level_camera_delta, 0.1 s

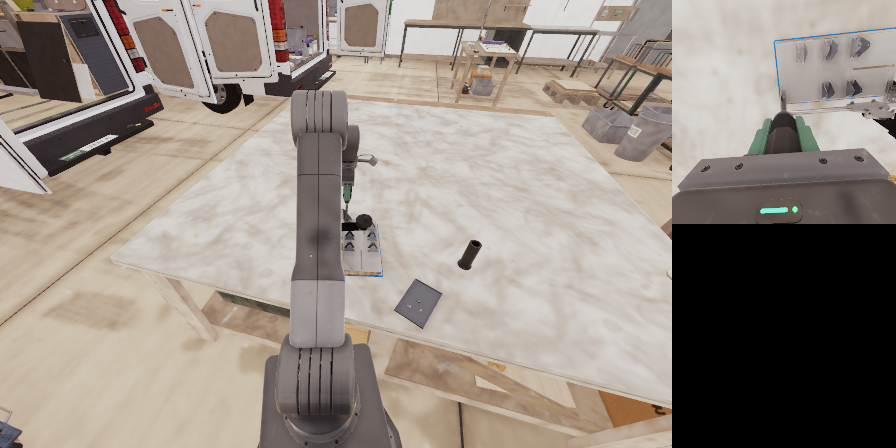R 43 577 786, 1 100 0, -5 1 -100, 32. Base. Camera 736, 0 68 73, 100 0 0

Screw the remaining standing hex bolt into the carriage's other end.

R499504499499500500468 B500500500
